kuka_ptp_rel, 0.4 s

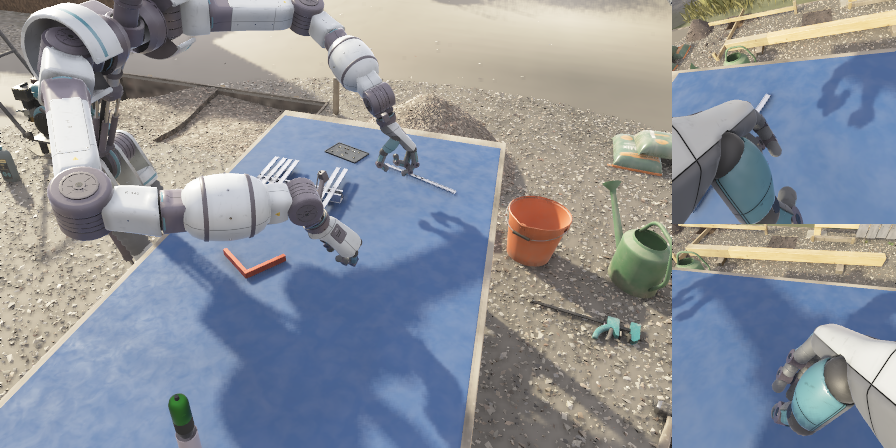R joints 83 51 -72 88 79 -57 51, 773 -226 116, -30 48 -83, 92 -7 -37, 12, tips 21 42 153, 34 74 155, 9 74 154. L joints 108 46 -110 86 69 -51 84, 822 257 92, -15 -31 -94, -85 -44 28, 29, tips 24 -24 135, 24 -93 139, 8 -54 93. Torso joints 489. Base. Camera 1077 -1225 968, -24 77 -59, 95 30 2

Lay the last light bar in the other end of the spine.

R: PTP_REL {A1 0.02, A2 0.01, A3 0.00, A4 0.05, A5 -0.02, A6 -0.02, A7 0.04}
R: GRIP(13.0)
L: PTP_REL {A1 0.00, A2 -3.34, A3 -2.28, A4 -4.75, A5 -6.99, A6 -8.85, A7 14.28}
L: GRIP(14.2)
L: SET_thumb({thumb_x -0.1, thumb_y -7.7, thumb_z -0.1})
L: SET_index({index_x 0.9, index_y 8.6, index_z -0.1})
